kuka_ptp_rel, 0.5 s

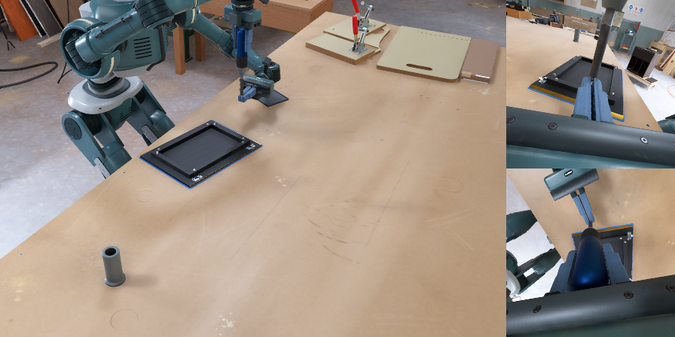R joints 124 1 -97 73 -56 95 -9, 421 62 278, 0 -1 -100, 99 -17 0, 35. L joints 26 44 -38 101 -45 55 -83, 421 70 92, 1 -100 -2, -100 -1 0, 2. Torso joints 270. Base. Camera 1247 -1395 991, -39 72 -58, 88 48 2

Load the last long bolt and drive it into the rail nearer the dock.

R: PTP_REL {A1 -0.79, A2 0.41, A3 -0.48, A4 1.38, A5 -0.63, A6 -1.18, A7 0.51}
R: GRIP(0.0)
L: GRIP(4.8)
